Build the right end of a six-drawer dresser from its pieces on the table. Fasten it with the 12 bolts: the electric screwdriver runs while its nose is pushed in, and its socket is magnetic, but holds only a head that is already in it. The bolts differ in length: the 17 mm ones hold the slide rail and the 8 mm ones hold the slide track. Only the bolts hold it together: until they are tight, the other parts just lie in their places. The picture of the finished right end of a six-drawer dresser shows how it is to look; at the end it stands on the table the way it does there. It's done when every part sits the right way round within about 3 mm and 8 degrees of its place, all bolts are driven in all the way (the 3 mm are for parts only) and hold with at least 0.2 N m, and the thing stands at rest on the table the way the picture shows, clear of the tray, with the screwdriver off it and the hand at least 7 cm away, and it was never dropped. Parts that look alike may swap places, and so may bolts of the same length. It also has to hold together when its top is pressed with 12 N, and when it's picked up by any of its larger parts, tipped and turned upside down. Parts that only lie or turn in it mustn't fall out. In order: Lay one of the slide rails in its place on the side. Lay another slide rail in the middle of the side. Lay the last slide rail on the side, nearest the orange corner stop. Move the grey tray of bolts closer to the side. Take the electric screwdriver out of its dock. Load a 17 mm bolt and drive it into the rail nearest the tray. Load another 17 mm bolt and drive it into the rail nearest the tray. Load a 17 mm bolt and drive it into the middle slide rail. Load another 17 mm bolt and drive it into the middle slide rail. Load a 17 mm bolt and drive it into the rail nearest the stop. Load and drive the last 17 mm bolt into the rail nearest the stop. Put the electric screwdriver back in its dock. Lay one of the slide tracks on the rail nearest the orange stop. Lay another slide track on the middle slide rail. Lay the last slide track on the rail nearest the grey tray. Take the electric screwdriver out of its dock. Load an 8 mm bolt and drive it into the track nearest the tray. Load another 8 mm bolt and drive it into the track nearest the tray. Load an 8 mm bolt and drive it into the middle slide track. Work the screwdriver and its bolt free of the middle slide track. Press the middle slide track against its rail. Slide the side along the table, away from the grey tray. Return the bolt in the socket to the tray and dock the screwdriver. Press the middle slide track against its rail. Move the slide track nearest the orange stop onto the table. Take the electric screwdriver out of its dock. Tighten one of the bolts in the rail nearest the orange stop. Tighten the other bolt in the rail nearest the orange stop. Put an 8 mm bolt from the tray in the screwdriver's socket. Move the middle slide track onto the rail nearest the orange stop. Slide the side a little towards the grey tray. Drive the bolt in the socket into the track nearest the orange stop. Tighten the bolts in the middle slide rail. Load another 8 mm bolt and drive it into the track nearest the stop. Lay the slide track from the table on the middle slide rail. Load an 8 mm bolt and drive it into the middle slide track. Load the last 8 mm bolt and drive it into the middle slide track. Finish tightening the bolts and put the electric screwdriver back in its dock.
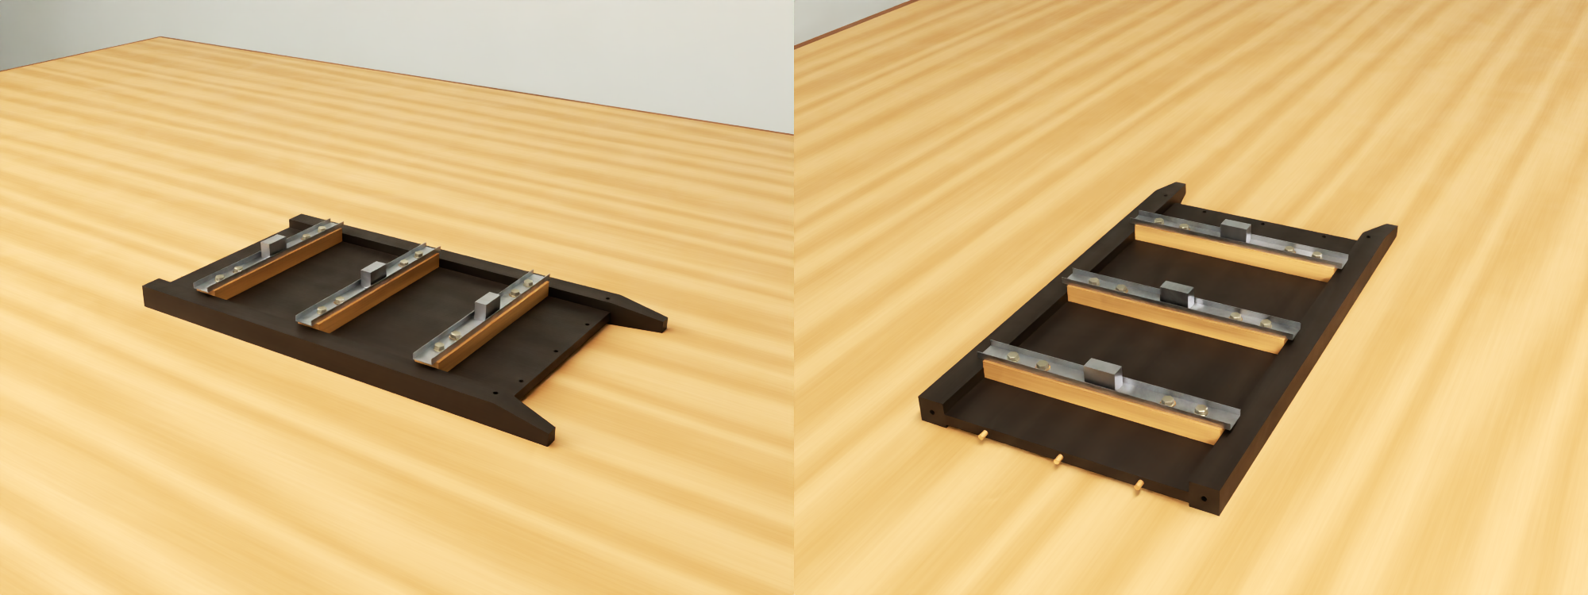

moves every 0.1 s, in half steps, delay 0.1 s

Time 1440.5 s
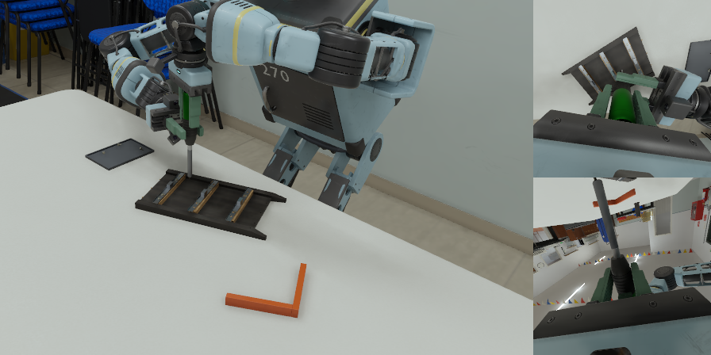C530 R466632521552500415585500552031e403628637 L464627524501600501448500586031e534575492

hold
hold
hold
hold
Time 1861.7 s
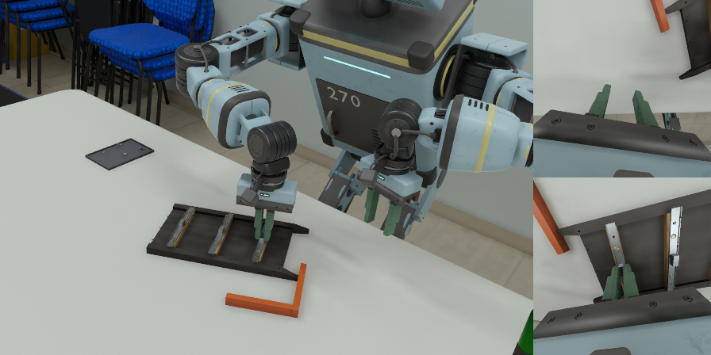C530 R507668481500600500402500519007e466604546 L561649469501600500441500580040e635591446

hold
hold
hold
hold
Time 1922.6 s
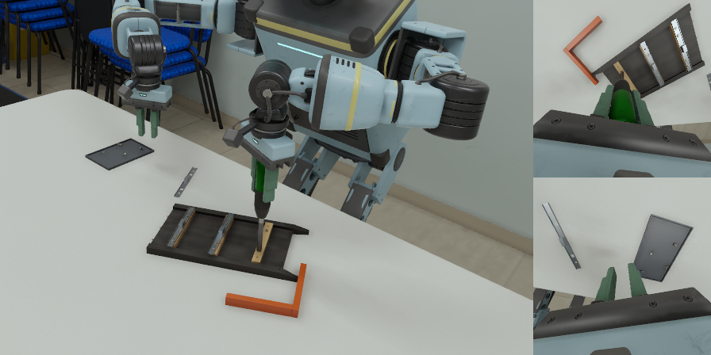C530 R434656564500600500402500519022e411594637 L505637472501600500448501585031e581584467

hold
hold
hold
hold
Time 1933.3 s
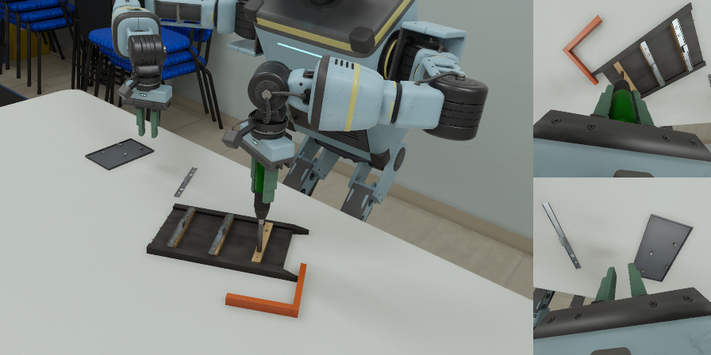C530 R434656564500600500402500519022e411594637 L505638472501600499448501585031e581585467

hold
hold
hold
hold
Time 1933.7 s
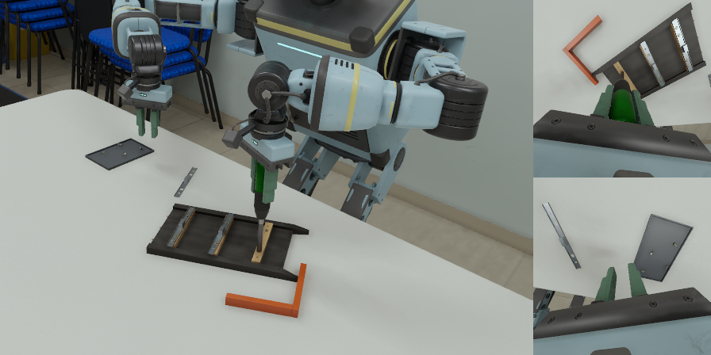C530 R434656564500600500402500519022e411594637 L505638472501600499448501585031e581585467

hold
hold
hold
hold
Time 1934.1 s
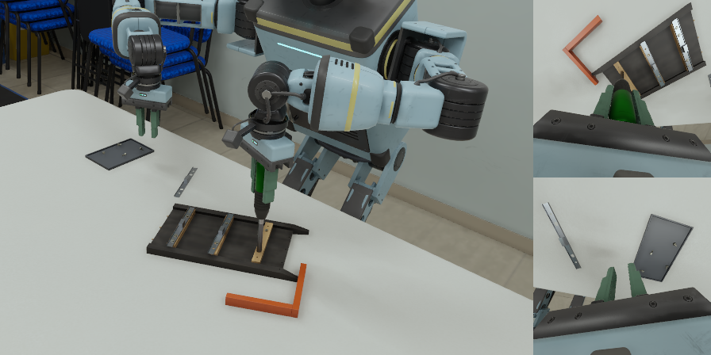C530 R434656564500600500402500519022e411594637 L505638472501600499448501585031e581585467

hold
hold
hold
hold
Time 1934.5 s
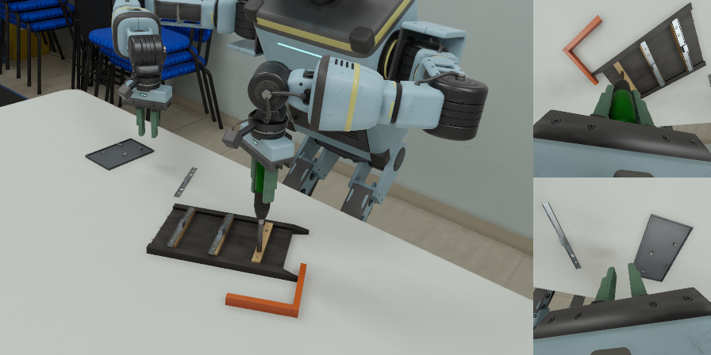C530 R434656564500600500402500519022e411594637 L505638472501600499448501585031e581585467

hold
hold
hold
hold
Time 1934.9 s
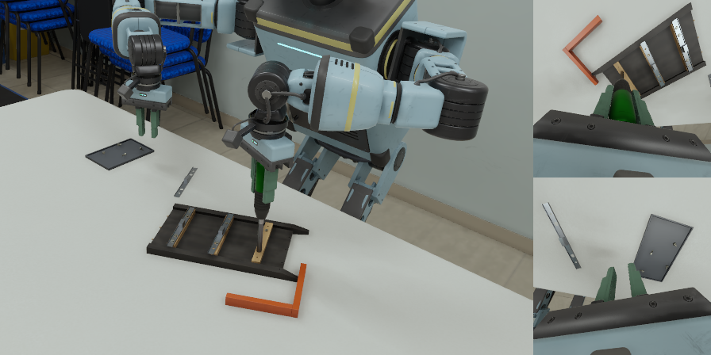C530 R434656564500600500402500519022e411594637 L505638472501600499448501585031e581585467

hold
L499504498
L499506498
L499508498
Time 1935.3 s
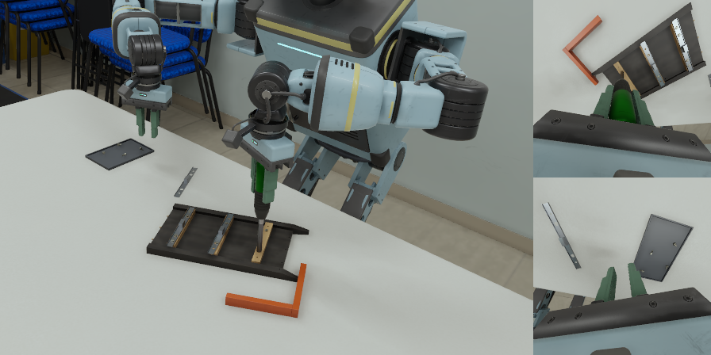C530 R434656564500600500402500519022e411594637 L505638472501600500448501585031e581585467

L499510498
L500510500
L500510500
hold
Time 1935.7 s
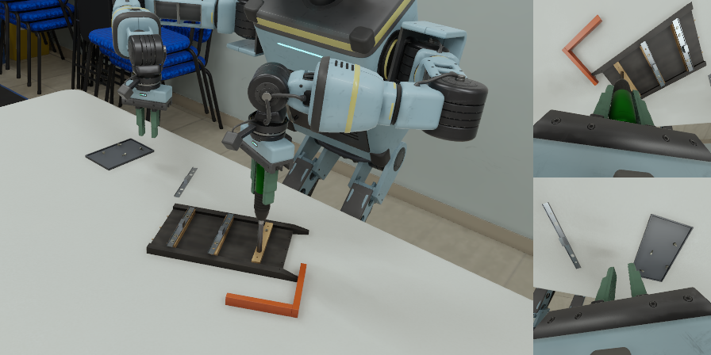C530 R434656564500600500402500519022e411594637 L505639472501600500448501585031e581585467

L500510500
hold
L498510501
L498510501
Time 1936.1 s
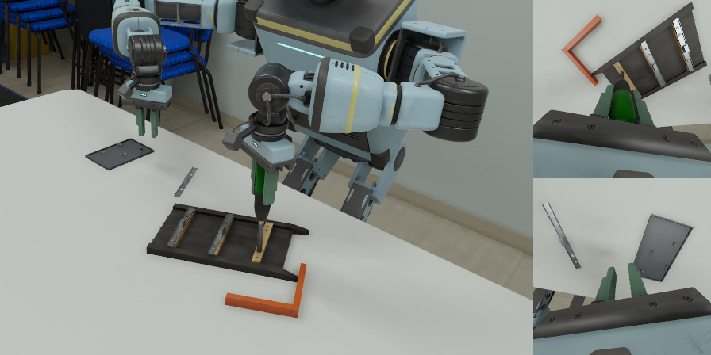C530 R434656564500600500402500519022e411594637 L505639472501600500447501585031e581585467

hold
L500510500
hold
L500512500
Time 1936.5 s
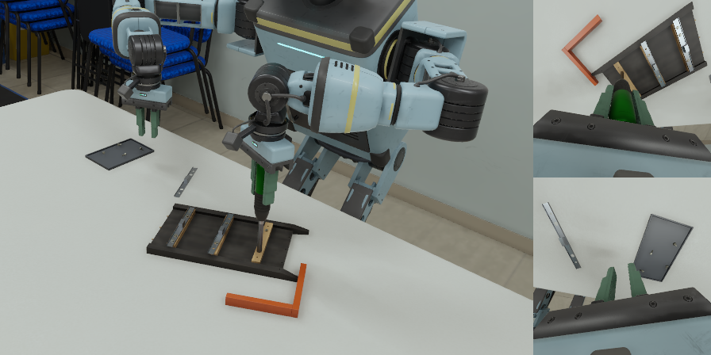C530 R434656564500600500402500519022e411594637 L505639472501600499448501585031e581585467

hold
hold
hold
L500508500
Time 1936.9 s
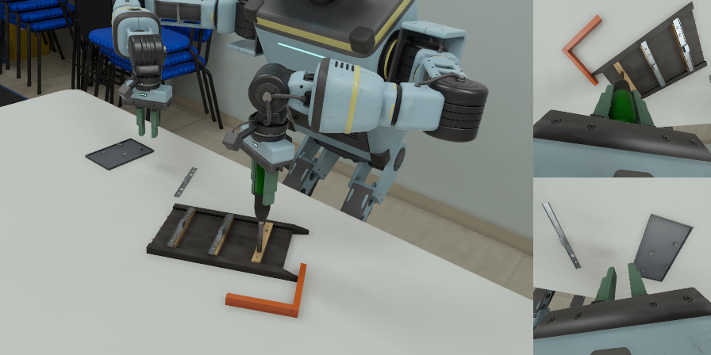C530 R434656564500600500402500519022e411594637 L505639472501600499448501585031e581585467

L500506500
L500504500
L500500500
L500500500
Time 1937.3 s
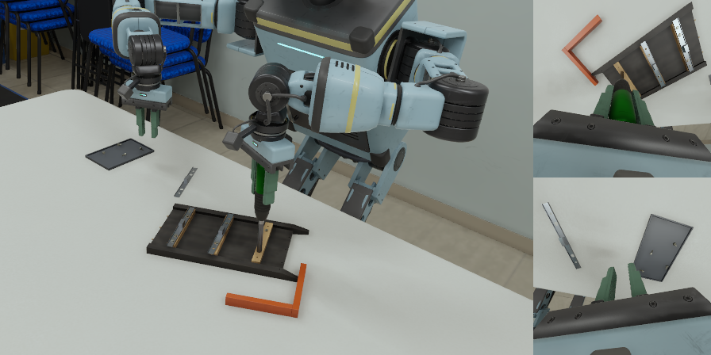C530 R434656564500600500402500519022e411594637 L505639472501600500448501585031e581585467

hold
hold
hold
hold
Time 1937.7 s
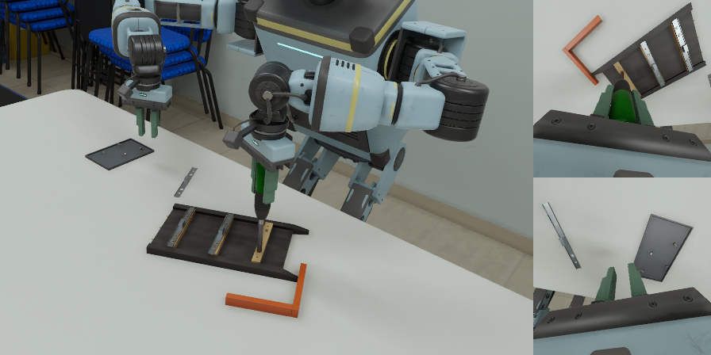C530 R434656564500600500402500519022e411594637 L505638472501600500448501585031e581585467

hold
hold
hold
hold
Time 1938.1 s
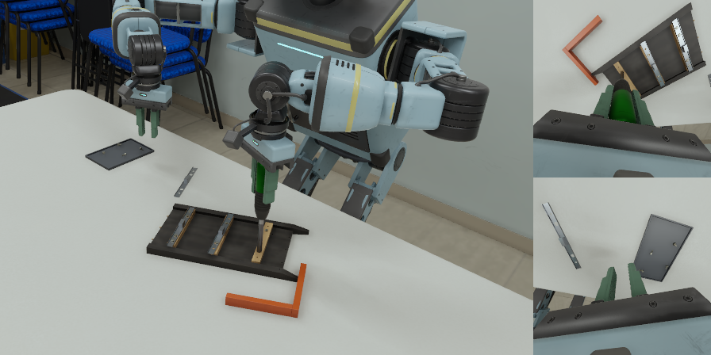C530 R434656564500600500402500519022e411594637 L505638472501600500448501585031e581585467

hold
hold
hold
hold
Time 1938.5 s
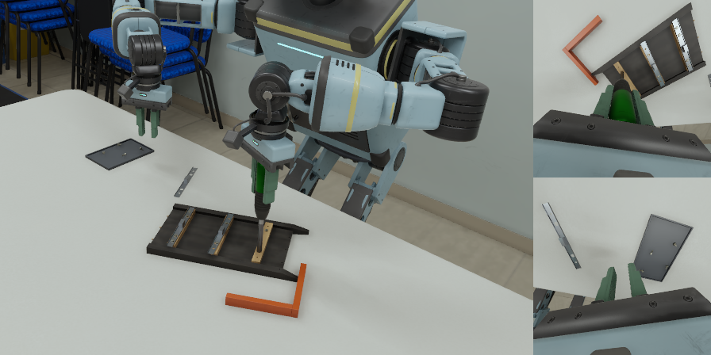C530 R434656564500600500402500519022e411594637 L505638472501600500448501585031e581585467

hold
hold
hold
hold
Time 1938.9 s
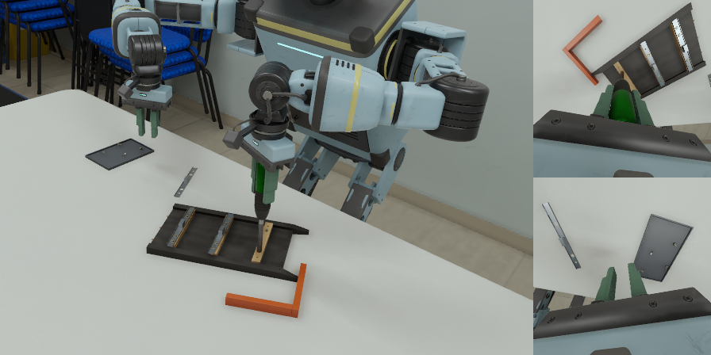C530 R434656564500600500402500519022e411594637 L505638472501600500448501585031e581585467

hold
hold
hold
hold
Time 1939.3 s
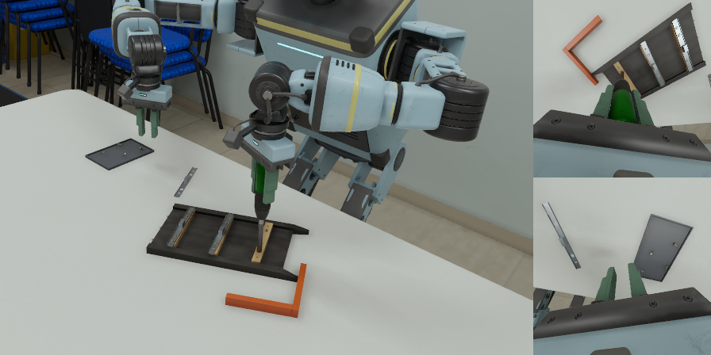C530 R434656564500600500402500519022e411594637 L505638472501600500448501585031e581585467

hold
hold
hold
hold
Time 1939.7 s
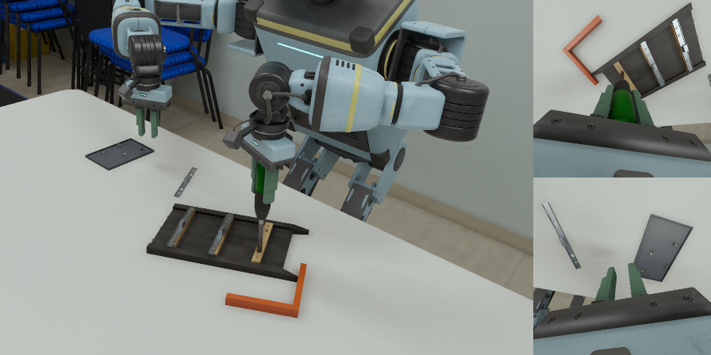C530 R434656564500600500402500519022e411594637 L505638472501600500448501585031e581585467

hold
hold
hold
hold
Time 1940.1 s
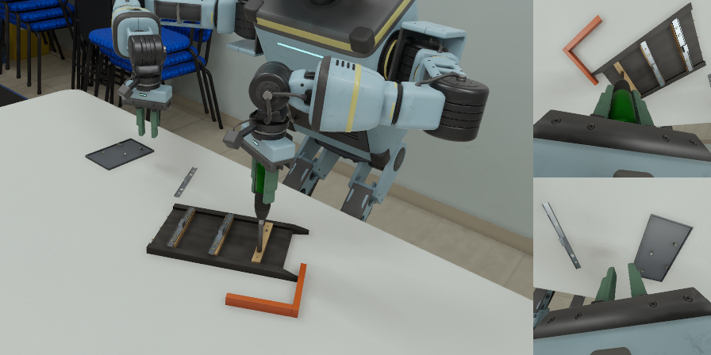C530 R434656564500600500402500519022e411594637 L505638472501600500448501585031e581585467

hold
hold
hold
hold
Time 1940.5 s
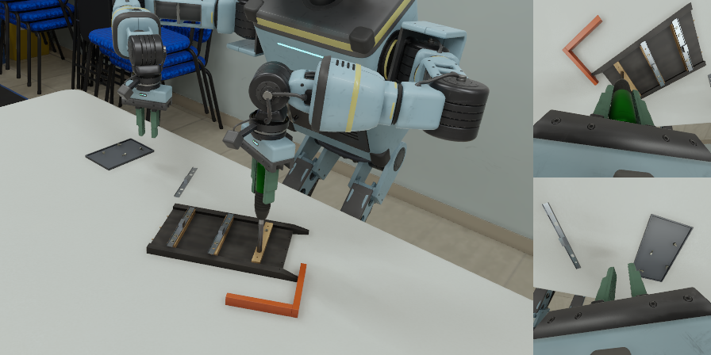C530 R434656564500600500402500519022e411594637 L505638472501600500448501585031e581585467

hold
hold
hold
hold
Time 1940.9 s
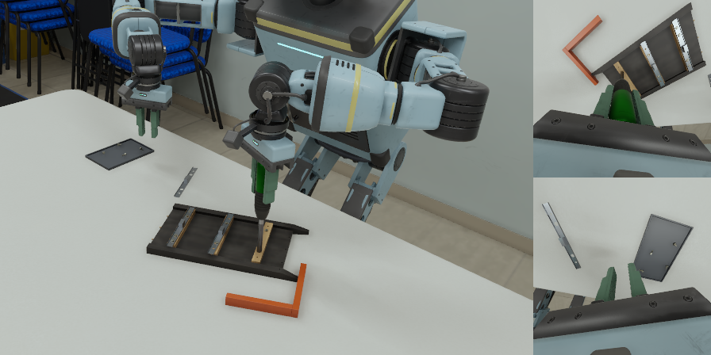C530 R434656564500600500402500519022e411594637 L505638472501600500448501585031e581585467

hold
hold
hold
hold
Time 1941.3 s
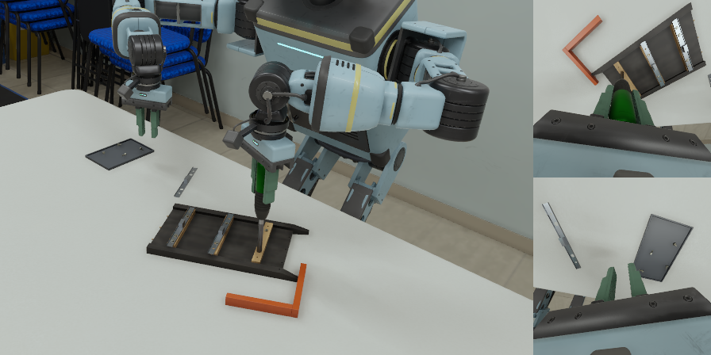C530 R434656564500600500402500519022e411594637 L505638472501600500448501585031e581585467

hold
hold
hold
hold
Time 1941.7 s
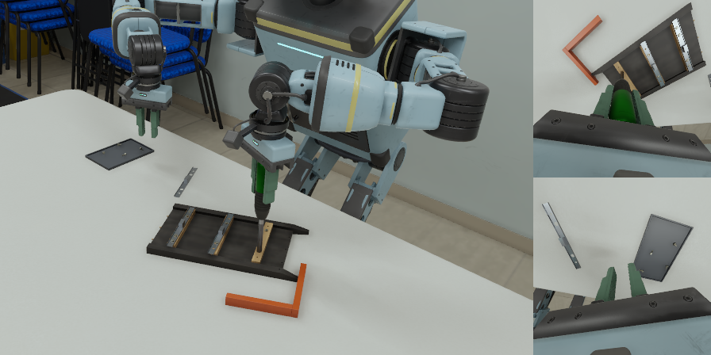C530 R434656564500600500402500519022e411594637 L505638472501600500448501585031e581585467

hold
hold
hold
hold
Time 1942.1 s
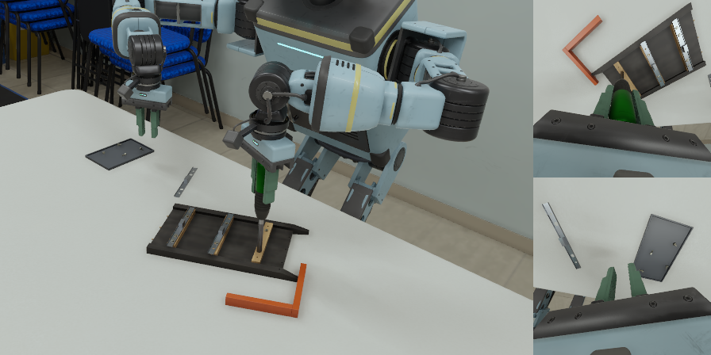C530 R434656564500600500402500519022e411594637 L505638472501600500448501585031e581585467

hold
hold
hold
hold
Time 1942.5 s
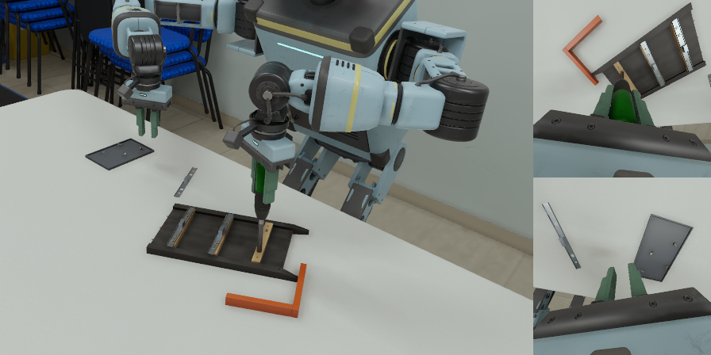C530 R434656564500600500402500519022e411594637 L505638472501600500448501585031e581585467

hold
L500502500
hold
L501502504496500501500
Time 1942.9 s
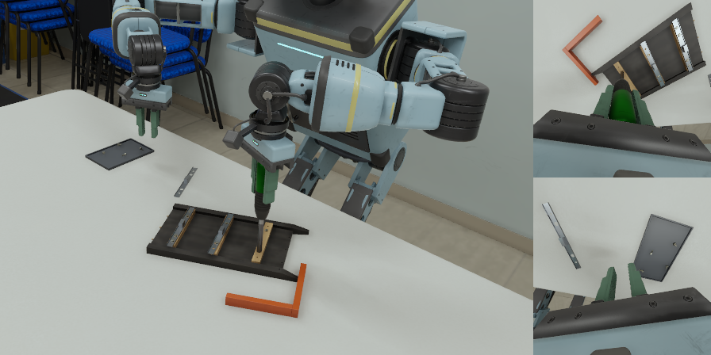C530 R434656564500600500402500519022e411594637 L505638472501600500448501585031e581585467

L503502513490500503500
L505504522481500505500
L506504531472500507500
L506506533469500506500
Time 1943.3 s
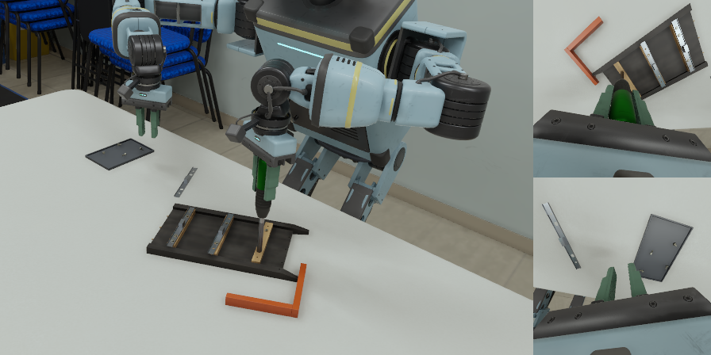C530 R434656564500600500402500519022e411594637 L505638475499600491448507585031e582584467

L504512535469500506500e490486503
L504514535469500506500
L504512535469500506500
L503510530475500507500
